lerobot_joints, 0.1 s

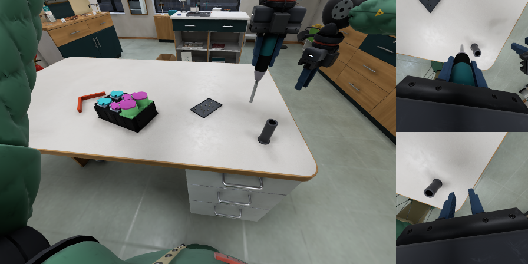R joints 123 59 -111 117 -72 90 15, 664 -307 204, 0 0 -100, 63 -78 -1, 30. L joints 125 17 -99 105 122 -84 84, 605 -130 299, 0 0 -100, 0 -100 0, 36. Torso joints 460. Base. Camera 142 6 460, 69 8 -72, 12 -99 0
{"right_j1.pos": 123.1, "right_j2.pos": 59.3, "right_j3.pos": -110.6, "right_j4.pos": 116.6, "right_j5.pos": -71.8, "right_j6.pos": 89.8, "right_j7.pos": 15.5, "right_grip.pos": 27, "left_j1.pos": 124.6, "left_j2.pos": 17.0, "left_j3.pos": -98.7, "left_j4.pos": 105.0, "left_j5.pos": 122.2, "left_j6.pos": -83.9, "left_j7.pos": 83.6, "left_grip.pos": 33, "t1.pos": 459.5, "forward.pos": 0.0, "left.pos": 0.0, "turn_left.pos": 0.0}

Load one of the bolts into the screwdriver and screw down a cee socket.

{"right_j1.pos": 120.6, "right_j2.pos": 54.5, "right_j3.pos": -110.0, "right_j4.pos": 116.0, "right_j5.pos": -72.4, "right_j6.pos": 86.9, "right_j7.pos": 17.2, "right_grip.pos": 24, "left_j1.pos": 124.3, "left_j2.pos": 21.6, "left_j3.pos": -99.6, "left_j4.pos": 106.1, "left_j5.pos": 121.3, "left_j6.pos": -85.3, "left_j7.pos": 80.4, "left_grip.pos": 27, "t1.pos": 458.8, "forward.pos": 0.0, "left.pos": -0.1, "turn_left.pos": 0.0}
